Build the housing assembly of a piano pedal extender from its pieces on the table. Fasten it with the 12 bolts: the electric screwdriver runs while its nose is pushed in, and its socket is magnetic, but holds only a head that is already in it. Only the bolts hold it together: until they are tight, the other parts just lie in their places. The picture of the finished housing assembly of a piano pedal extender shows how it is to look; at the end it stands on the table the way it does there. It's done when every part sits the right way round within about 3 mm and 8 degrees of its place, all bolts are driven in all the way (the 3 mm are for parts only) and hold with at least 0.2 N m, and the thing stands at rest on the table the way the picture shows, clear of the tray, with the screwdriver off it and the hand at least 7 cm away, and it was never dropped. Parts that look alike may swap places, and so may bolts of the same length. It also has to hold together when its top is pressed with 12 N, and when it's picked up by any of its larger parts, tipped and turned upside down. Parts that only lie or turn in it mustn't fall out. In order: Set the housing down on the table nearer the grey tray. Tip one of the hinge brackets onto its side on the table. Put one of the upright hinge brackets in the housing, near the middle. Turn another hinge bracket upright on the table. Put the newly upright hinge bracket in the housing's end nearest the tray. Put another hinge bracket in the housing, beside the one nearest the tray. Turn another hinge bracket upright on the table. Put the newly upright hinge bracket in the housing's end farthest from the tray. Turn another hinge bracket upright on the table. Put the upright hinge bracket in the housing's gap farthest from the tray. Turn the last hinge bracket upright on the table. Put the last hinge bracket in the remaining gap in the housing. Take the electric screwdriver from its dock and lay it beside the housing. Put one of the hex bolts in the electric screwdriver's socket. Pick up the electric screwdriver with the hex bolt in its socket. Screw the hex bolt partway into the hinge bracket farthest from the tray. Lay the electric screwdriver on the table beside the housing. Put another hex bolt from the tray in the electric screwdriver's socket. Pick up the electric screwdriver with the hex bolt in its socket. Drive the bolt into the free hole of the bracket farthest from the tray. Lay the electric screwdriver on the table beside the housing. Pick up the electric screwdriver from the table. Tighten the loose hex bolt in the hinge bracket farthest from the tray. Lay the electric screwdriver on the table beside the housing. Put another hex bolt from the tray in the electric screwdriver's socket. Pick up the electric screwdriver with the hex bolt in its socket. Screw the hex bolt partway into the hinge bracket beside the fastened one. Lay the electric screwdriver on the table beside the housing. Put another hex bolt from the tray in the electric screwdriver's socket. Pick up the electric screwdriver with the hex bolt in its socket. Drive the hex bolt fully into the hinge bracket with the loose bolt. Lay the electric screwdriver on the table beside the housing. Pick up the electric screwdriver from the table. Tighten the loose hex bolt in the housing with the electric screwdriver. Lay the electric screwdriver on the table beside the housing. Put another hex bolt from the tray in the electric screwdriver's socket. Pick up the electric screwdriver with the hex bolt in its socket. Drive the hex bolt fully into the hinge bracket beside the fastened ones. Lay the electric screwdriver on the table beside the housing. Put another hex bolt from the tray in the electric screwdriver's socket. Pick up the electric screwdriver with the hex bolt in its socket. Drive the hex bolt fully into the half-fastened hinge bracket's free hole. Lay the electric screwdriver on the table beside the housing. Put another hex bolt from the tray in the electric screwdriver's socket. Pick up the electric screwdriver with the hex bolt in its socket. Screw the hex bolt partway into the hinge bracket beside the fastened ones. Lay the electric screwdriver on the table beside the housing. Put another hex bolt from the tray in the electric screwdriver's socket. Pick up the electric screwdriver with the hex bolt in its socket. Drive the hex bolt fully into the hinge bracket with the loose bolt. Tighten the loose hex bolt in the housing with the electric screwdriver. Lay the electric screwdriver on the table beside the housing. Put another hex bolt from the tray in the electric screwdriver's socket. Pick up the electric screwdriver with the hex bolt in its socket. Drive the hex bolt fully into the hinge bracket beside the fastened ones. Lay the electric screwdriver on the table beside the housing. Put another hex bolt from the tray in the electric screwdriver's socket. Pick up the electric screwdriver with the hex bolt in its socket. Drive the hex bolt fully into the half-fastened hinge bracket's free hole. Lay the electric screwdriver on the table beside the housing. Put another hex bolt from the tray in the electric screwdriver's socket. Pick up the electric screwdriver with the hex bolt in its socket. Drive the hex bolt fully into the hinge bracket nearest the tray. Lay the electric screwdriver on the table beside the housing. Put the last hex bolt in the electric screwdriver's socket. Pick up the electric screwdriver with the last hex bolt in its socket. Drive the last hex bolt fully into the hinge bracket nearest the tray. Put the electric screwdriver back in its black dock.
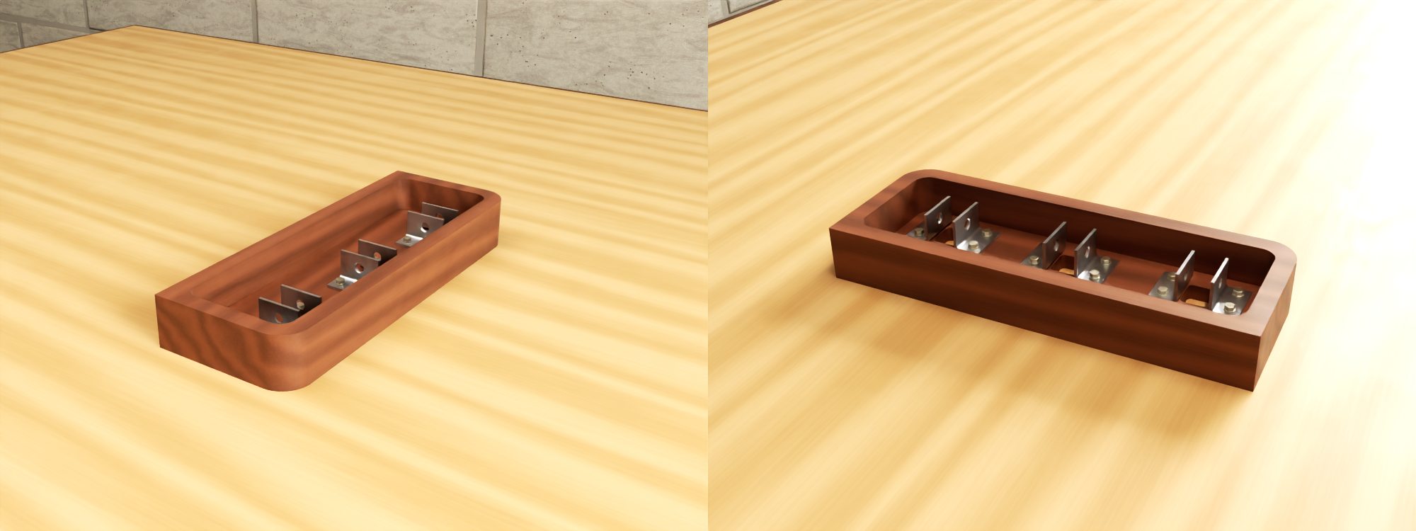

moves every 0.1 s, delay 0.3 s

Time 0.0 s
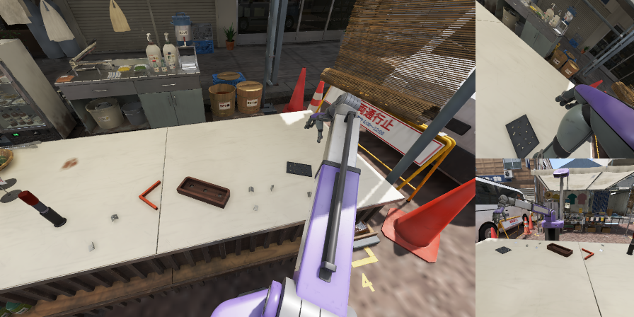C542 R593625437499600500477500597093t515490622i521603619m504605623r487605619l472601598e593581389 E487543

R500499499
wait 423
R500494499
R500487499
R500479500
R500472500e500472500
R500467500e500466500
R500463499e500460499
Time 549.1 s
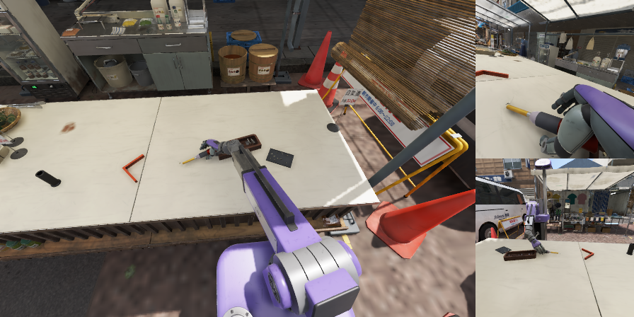C554 R450714414444583492448473581053t515514622i521582623m504582623r487583620l472584606e502672375 E495554

R501500500l500497501
Rm500496500r500495500l501493502
Rl501493502
Rl500497501
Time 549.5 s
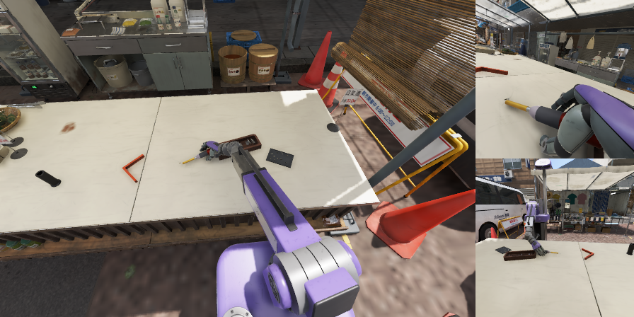C554 R450718415444583492448473581050t515515622i521579623m504580623r487581620l472586605e501675376 E495554

Rl500498500
Ri500498500m500499500
Rt500507499i500494500m500496500r500494500l500494501
Rt501512497i500492499m500494499
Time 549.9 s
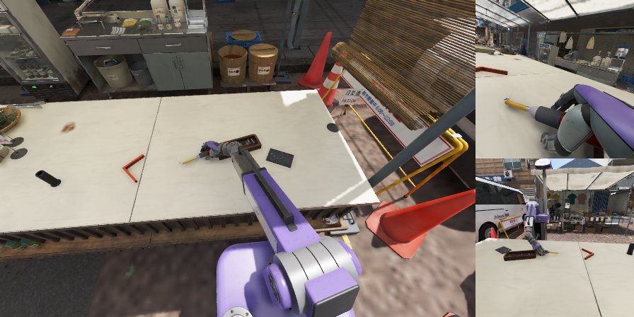C554 R450717415444583492449473581043t515519622i521576623m504576623r487576620l473579607e501675376 E495554

Rt501514497i500491499m500494499
Rt501511497i500492499m500494499
Rt500507499m500495500r500497500l500496500
Rt500507499i499495500m500496500r500494500l500493500
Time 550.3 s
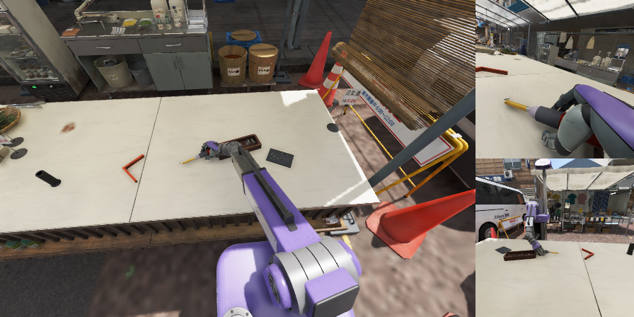C554 R450717415444583492449473581033t515524621i521571623m504573623r487572620l472575608e501675376 E495554

Ri499494499m500496499r500493500l500493500
Rt501508498i500493499m500496499r500494500l500494500
Rt501509498i500492499m500496500r500495500l500496500
hold
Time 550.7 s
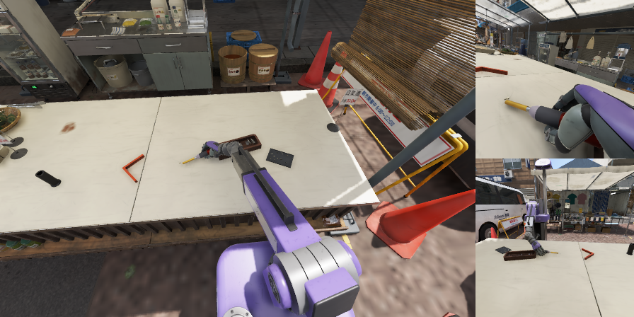C554 R450717415444583492449473581021t516531620i521566622m504566622r487568620l472569608e501675376 E495554

Rt501509497i500492498m500498500l500498500
Rt501510497i500490498m500497500r500497500l500497500
Rt501511497
hold
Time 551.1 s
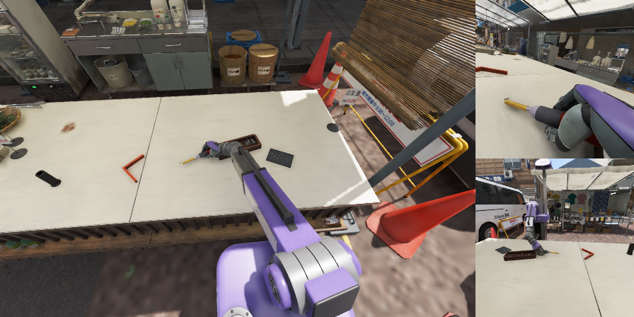C554 R450718415444583492449473581017t515532620i521565623m504562622r487561620l472563608e501675376 E495554

Ri499490498m500498500r500498500l500498500
Rt502512497i499489498
Rt502512496r500498500l500498500
Ri500488498m500498500l501498500
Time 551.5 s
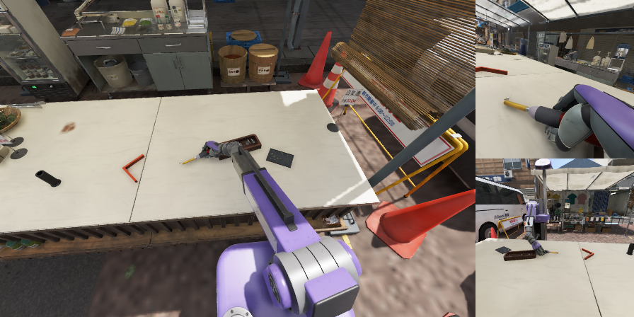C554 R450718415444583492449473581014t515533621i521565623m504559622r487558620l472561608e501675376 E495554

Rt502513496r500498500
hold
hold
hold
